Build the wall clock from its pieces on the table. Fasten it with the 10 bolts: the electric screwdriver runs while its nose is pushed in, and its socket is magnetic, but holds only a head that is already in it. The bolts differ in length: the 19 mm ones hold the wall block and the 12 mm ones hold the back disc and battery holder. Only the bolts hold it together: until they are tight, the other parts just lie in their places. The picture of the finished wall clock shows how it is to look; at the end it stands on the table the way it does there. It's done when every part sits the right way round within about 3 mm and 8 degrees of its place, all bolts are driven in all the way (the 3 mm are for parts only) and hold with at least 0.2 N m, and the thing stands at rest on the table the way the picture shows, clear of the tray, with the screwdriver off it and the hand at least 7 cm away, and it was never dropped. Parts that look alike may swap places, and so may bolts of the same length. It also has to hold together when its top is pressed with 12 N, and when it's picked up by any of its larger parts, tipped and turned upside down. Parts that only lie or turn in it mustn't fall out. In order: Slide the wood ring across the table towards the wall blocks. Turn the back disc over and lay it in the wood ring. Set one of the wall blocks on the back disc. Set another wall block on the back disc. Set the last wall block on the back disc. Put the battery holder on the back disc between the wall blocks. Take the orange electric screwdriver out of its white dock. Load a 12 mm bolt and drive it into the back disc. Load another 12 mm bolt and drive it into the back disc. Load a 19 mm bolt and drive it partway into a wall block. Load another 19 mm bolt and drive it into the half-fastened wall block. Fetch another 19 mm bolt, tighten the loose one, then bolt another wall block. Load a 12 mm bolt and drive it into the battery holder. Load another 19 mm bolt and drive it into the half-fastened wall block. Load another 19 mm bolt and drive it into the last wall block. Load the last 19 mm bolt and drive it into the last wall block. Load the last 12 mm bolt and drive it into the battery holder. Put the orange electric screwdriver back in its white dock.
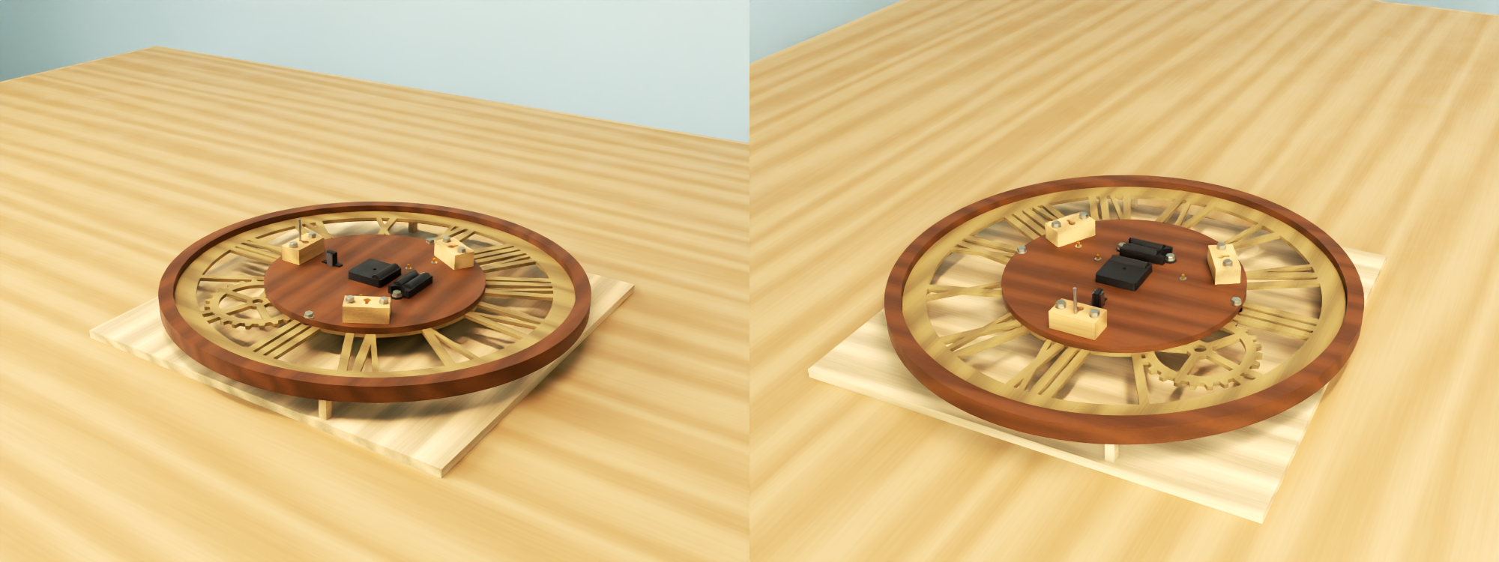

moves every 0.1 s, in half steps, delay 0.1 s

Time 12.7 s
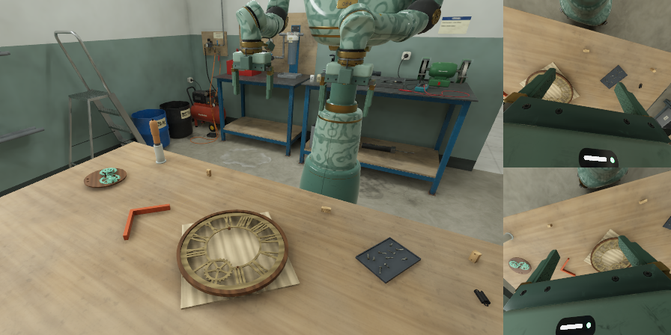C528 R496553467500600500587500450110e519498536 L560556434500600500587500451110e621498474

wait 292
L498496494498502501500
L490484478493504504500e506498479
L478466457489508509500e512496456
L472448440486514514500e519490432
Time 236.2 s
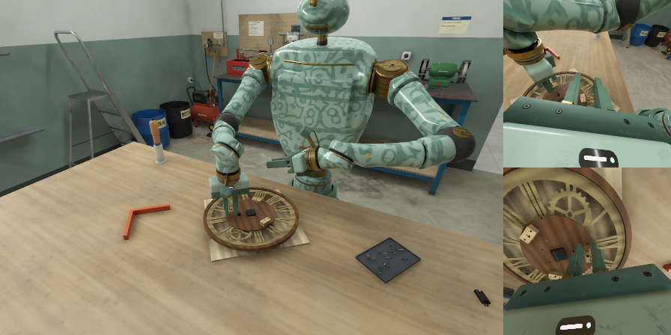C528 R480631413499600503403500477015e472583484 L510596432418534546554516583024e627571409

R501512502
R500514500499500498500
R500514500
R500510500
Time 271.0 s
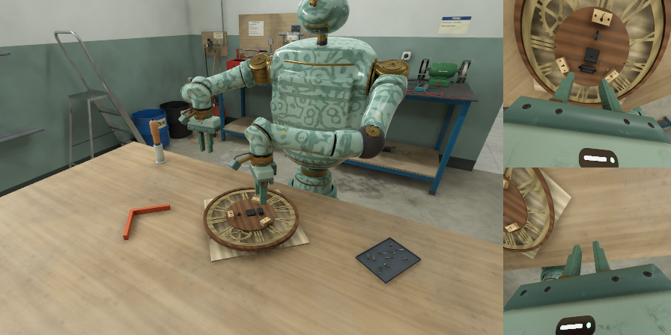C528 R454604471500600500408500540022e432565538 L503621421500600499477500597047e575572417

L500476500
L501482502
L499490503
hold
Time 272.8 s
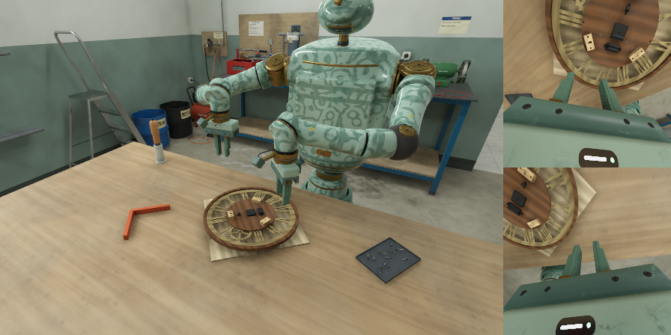C528 R470604463500600500408500540022e449565530 L519616413500600500477500597047e591569408

hold
hold
hold
hold
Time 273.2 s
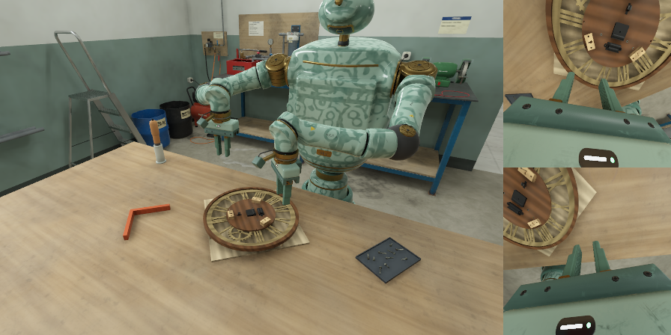C528 R470604463500600500408500540022e449565530 L519616413500600500477500597047e591569408

hold
hold
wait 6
R501498502500500500538
R494498506500504500500
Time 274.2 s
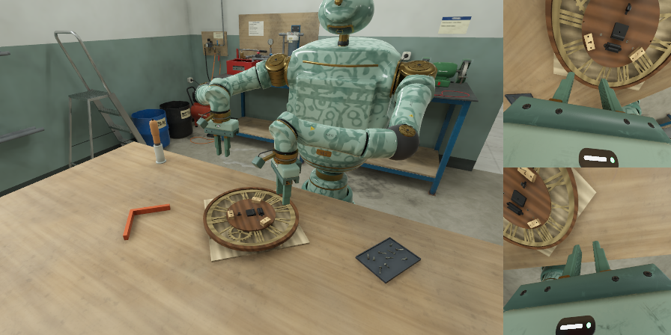C528 R470604463500600500408500540024e449565530 L519616413500600500477500597047e591569408

R484496513500510500500
R467492527500520500500
R453488541500530500500
R438486551500540500500
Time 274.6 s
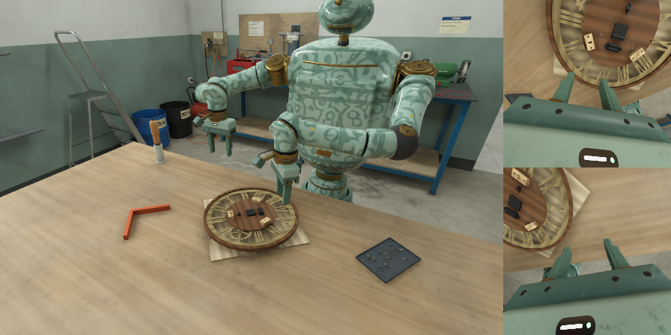C528 R465603467500600500413500550060e448561538 L519616413500600500477500597047e591569408

R428486558500546500500
R421484562500548500500
R420482563500548500500
R421482562500548500500
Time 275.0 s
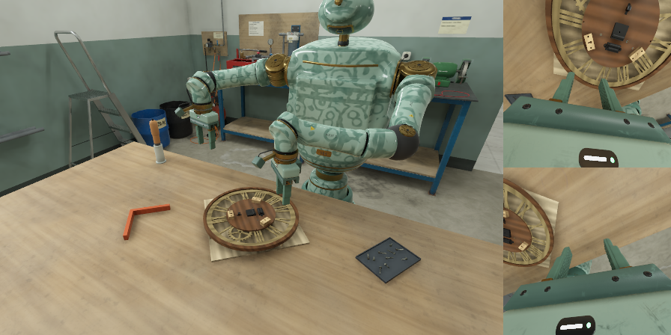C528 R451601477500600500432500573060e448555550 L519616413500600500477500597047e591569408

R423482561500548500500
R423482561501548502500
R421482562501548502500
R422482564500548500500
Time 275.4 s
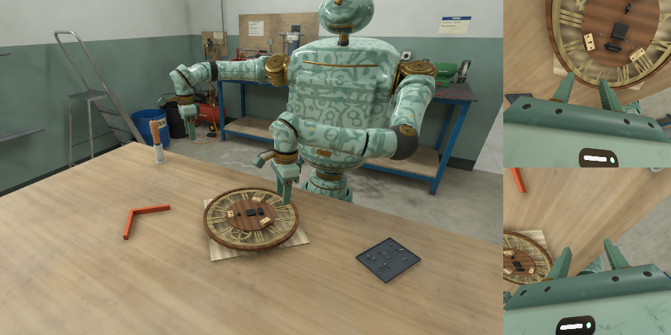C528 R434597491500600500463500593060e451545562 L519616413500600500477500597047e591569408

R422480564500548500500
R422480564501548502500
R422480564501548502500
R422480564501548502500
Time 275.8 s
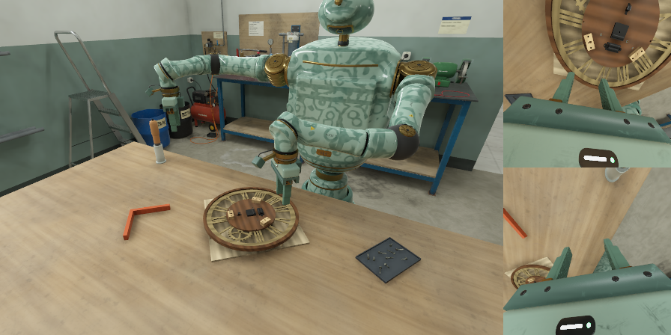C528 R417593505500600500499500600060e454540567 L519616413500600500477500597047e591569408

R424480563500546500500
R422484559500546500500
R420486556501548502500
R427488553503544501500
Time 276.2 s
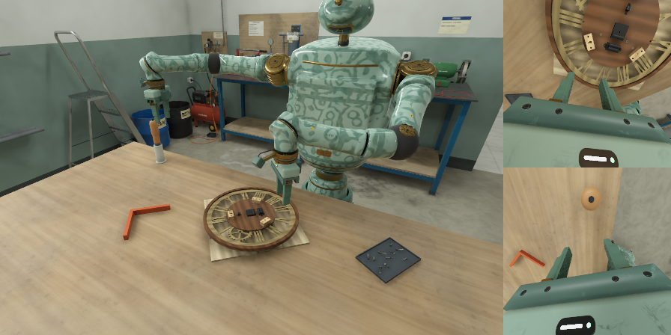C528 R397589520501600499538500592060e453541565 L519616413500600500477500597047e591569408

R438488548503538501500
R456490534502528503500
R474494522502518503500
R488496511501508502500
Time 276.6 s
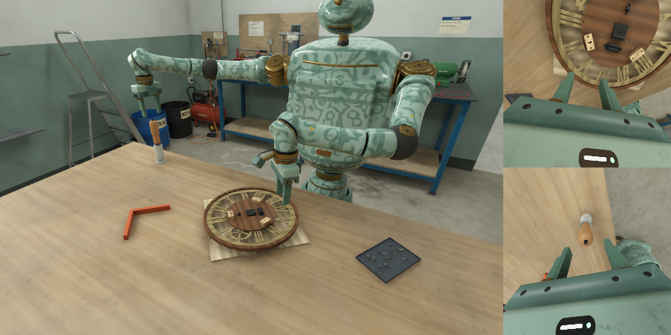C528 R386587529501600499560500580060e450545559 L519616413500600500477500597047e591569408

R495498503
hold
hold
hold
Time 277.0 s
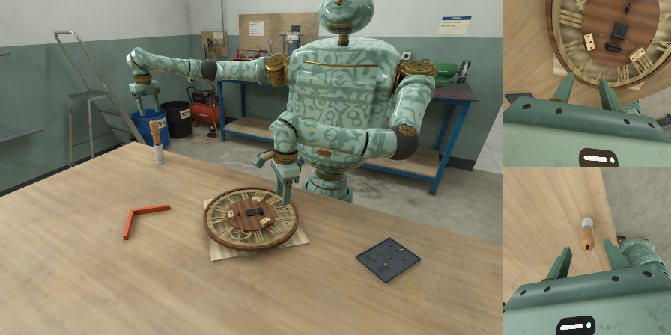C528 R384586530500600500563500578060e450546558 L519616413500600500477500597047e591569408

hold
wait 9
R502502499500500500496
R505508497
R510518493
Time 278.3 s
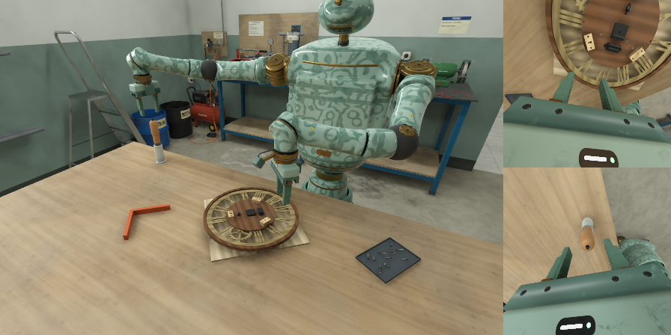C528 R384587530500600500562500578057e450546558 L519616413500600500477500597047e591569408

R512532489
R511542491
R506544494
R502544499498500501500
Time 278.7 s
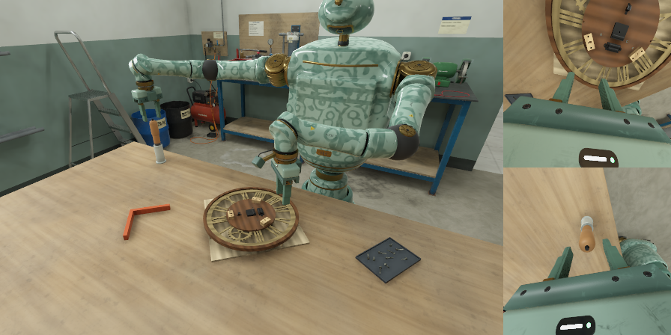C528 R386593528500600500562500578056e451546561 L519616413500600500477500597047e591569408

R502542499
R503540501
R503540501
R503536501
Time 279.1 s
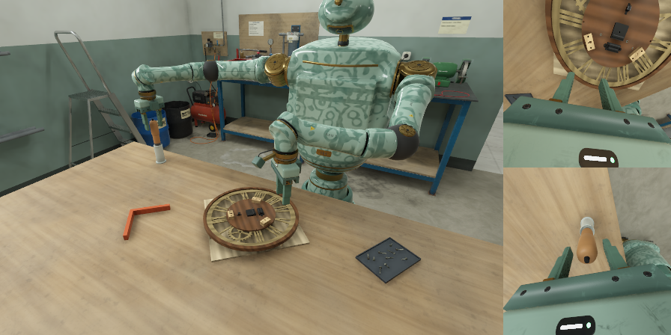C528 R386604527500600500562500578056e451547562 L519616413500600500477500597047e591569408

R501526502
R500516500
hold
hold
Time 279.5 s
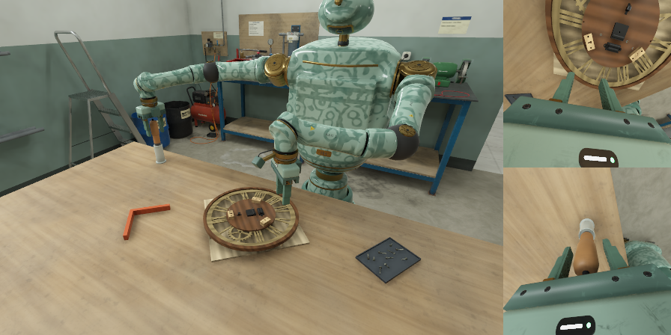C528 R386610527500600499562500578056e451548561 L519616413500600500477500597047e591569408

R501498502500500500460
R501498502500500500460
R501498502500500500460
R501500502500500500490
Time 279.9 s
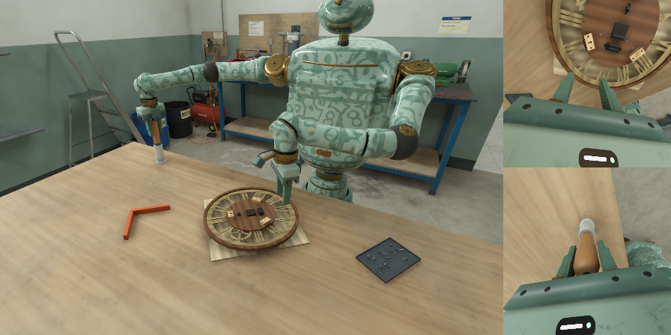C528 R386610527500600499562501578034e451548561 L519616413500600500477500597047e591569408

R501500502500500500490
R501500502500500500490
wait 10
R501496502
R502494503
R504482502
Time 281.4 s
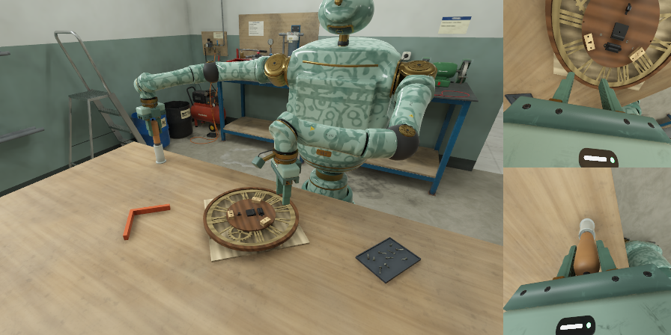C528 R386610527500600499562501578034e451548562 L519616413500600500477500597047e591569408

R505468504
R503452501
R502440499
R502430499
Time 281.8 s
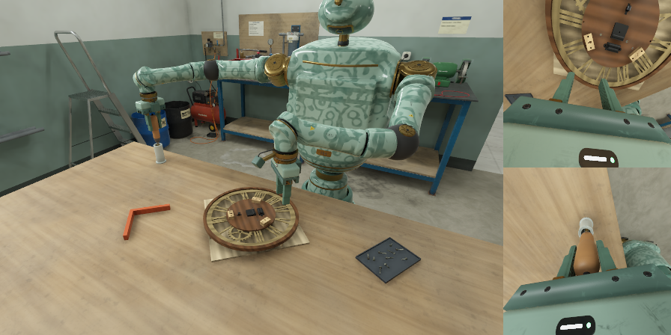C528 R387600528500600499562501578034e452545563 L519616413500600500477500597047e591569408

R503426501
R501428502
R501438502
R501456502
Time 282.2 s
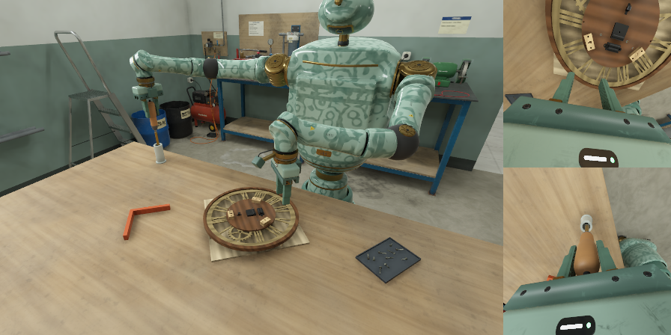C528 R387587528500600499563501578034e451544562 L519616413500600500477500597047e591569408

R500470500
R500484500
hold
hold
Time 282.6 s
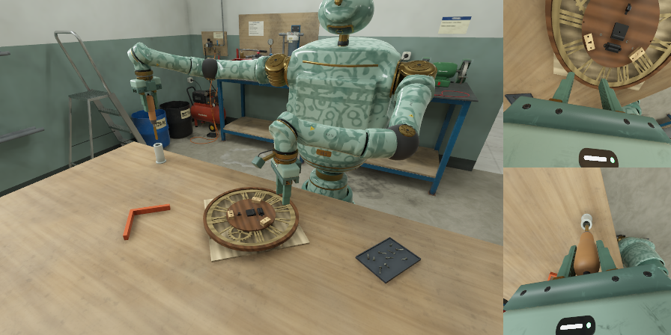C528 R387582528500600499562501578034e450545560 L519616413500600500477500597047e591569408

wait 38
R501494502
R501488502
R503476501
R503460501
R501448502
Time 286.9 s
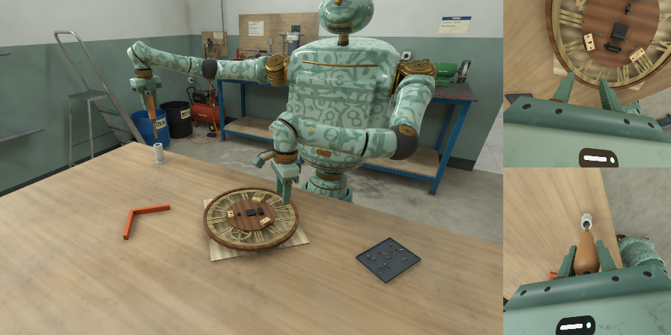C528 R387580528500600499562501578034e450545559 L519616413500600500477500597047e591569408

R500444500502500499500
R500452500
R502464499
R503480501
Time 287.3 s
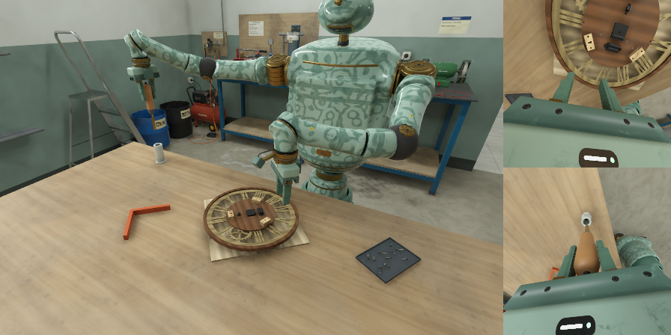C528 R387568528500600500563500578034e448542553 L519616413500600500477500597047e591569408

R503492501
R502496499
hold
hold
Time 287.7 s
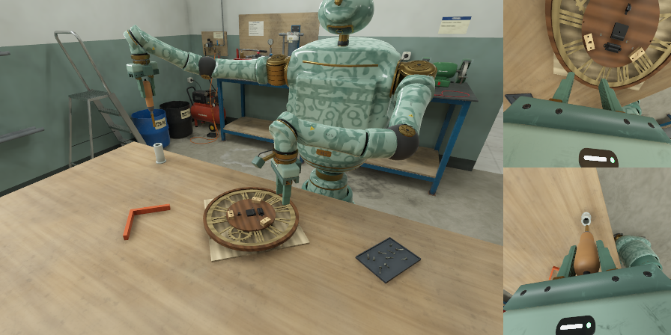C528 R387567528500600500563500578034e448542553 L519616413500600500477500597047e591569408

hold
B500507500
B501521500
B502535500
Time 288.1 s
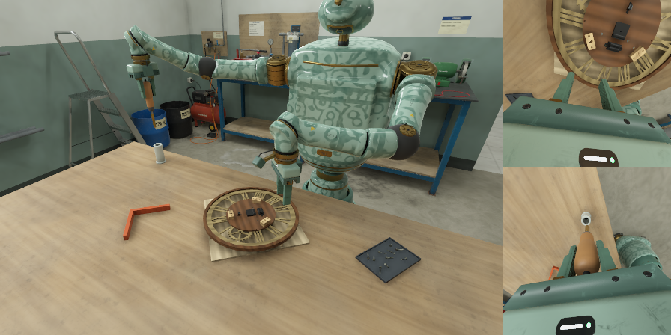C528 R389568527501600500563500578034e451542550 L522616412500600499477501597047e595569406

B502540500
B501535500
B501521500
hold
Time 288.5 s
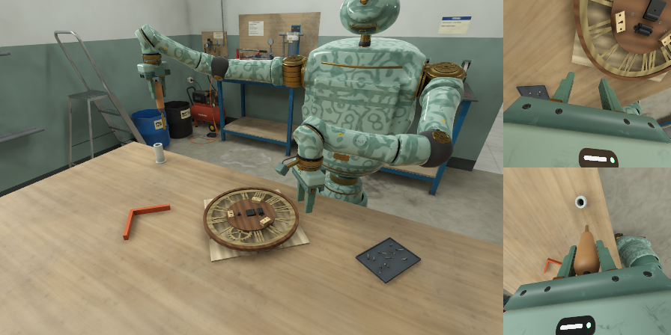C528 R402566518500600500562500578034e462542544 L535616403500600500477500597047e605569399

hold
hold
hold
hold
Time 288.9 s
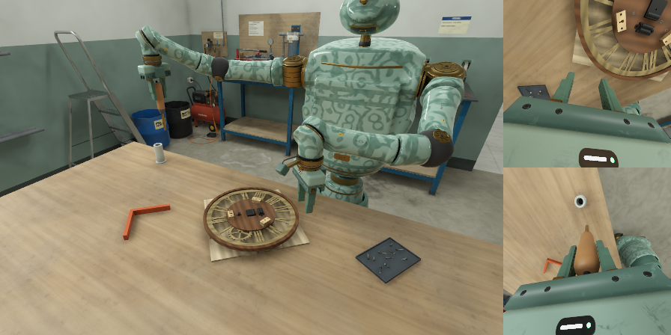C528 R402567518500600500563500578034e463542543 L534616403500600500477500597047e606569398

hold
hold
hold
hold
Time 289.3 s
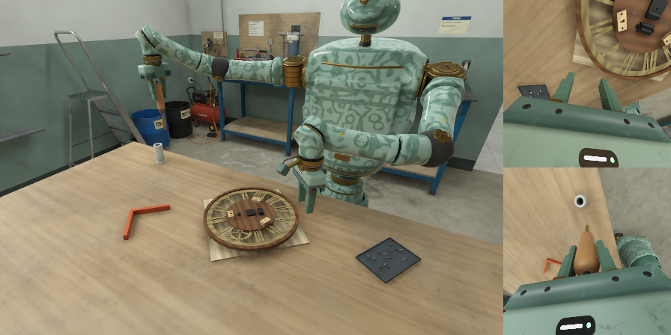C528 R402567518500600500562500578034e463542543 L534616403500600500477500597047e607569398

hold
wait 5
L499498498498498501500
L497498495498494504500
L494496492496488508500
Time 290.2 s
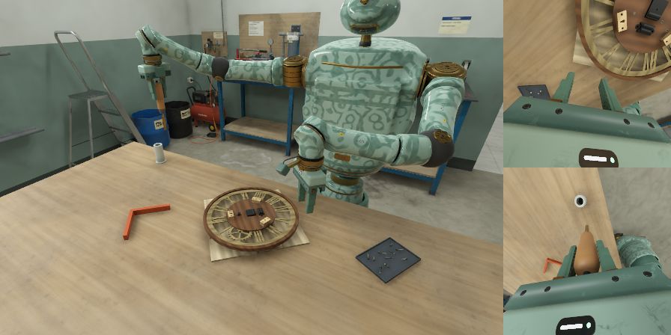C528 R402567518500600500562500578034e463542543 L534616403500600499476501597047e606569398

L490494485492484513500
L485490481491478518500e513496491
L480486477488474522500
L476480471487470528500e518494488
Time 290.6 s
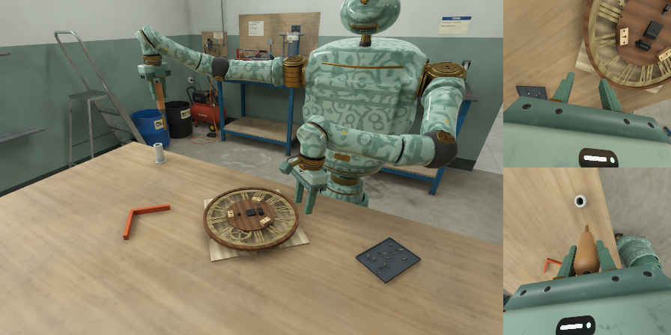C528 R402567518500600500563500578034e463542543 L531614399489599492462503592047e609568397

L470474470489468534500
L468466466489468541500e526494485
L463456467488468547500e529492483
L461442466491468554500e531492484
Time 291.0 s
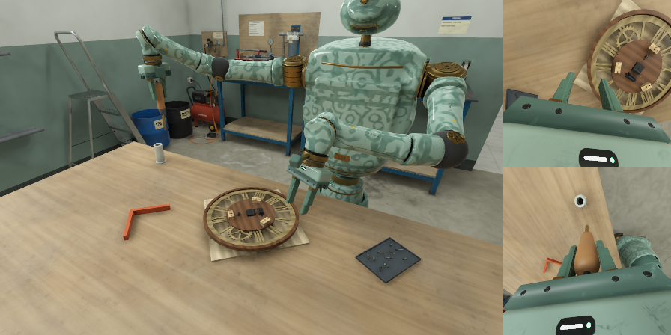C528 R402567518500600500562500578034e463542543 L524608392467592478441498581047e614567393

L459430472492472560500e536494486
L459418479494478567500e538494484
L463408484495486568500e538494484
L468402485494496567500e540492485
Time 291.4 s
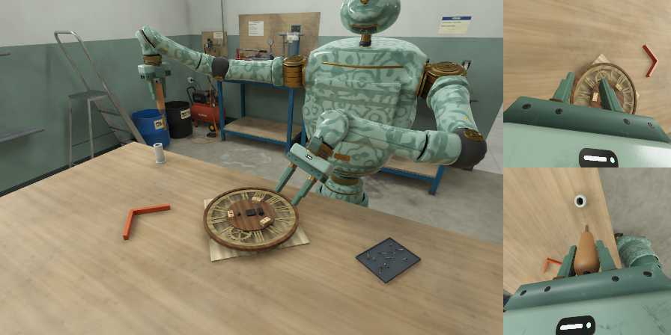C528 R402567518500600500562500578034e463542543 L517595387439572466432476569047e620566391

L477406484485506560500e542490487
L485416481475514553500e540490488
L492428481464522543500e541490489
L500442486455528533500e541490489
